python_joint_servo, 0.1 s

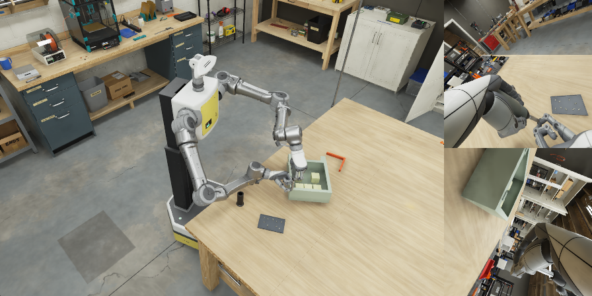R joints 37 43 -67 104 -34 -57 17, 701 -166 200, 84 -48 -26, 50 86 4, 0, tips 19 46 122, 20 57 123, 7 48 69, -11 46 61. L joints 85 17 -67 79 65 -67 32, 702 -166 322, -2 7 -100, -67 74 7, 22, tips 15 -30 133, 26 -69 135, 7 -69 134, -11 -46 61. Torso joints 773. Base. Camera 844 -1337 1554, -32 66 -68, 91 42 -1
right.servo_j([0.646, 0.751, -1.166, 1.816, -0.585, -0.987, 0.292])
right.gripper.move(0.000)
right.move_thumb(0.019, 0.046, 0.122)
right.move_index(0.020, 0.057, 0.123)
right.move_middle(0.007, 0.048, 0.069)
right.move_ring(-0.011, 0.046, 0.061)
left.servo_j([1.485, 0.294, -1.169, 1.372, 1.138, -1.162, 0.552])
left.gripper.move(0.022)
left.move_thumb(0.015, -0.030, 0.133)
left.move_index(0.026, -0.069, 0.135)
left.move_middle(0.007, -0.069, 0.134)
left.move_ring(-0.011, -0.046, 0.061)
torso.move(0.773)
base.move(0.000, 0.000, 0.000)

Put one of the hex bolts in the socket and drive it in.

right.servo_j([0.649, 0.746, -1.167, 1.815, -0.583, -0.990, 0.289])
right.move_thumb(0.021, 0.050, 0.121)
right.move_index(0.020, 0.052, 0.121)
left.servo_j([1.486, 0.295, -1.170, 1.374, 1.137, -1.165, 0.553])
left.gripper.move(0.007)
left.move_thumb(0.008, -0.065, 0.118)
left.move_index(0.023, -0.052, 0.129)
left.move_middle(0.006, -0.054, 0.127)
base.move(0.000, 0.000, 0.001)
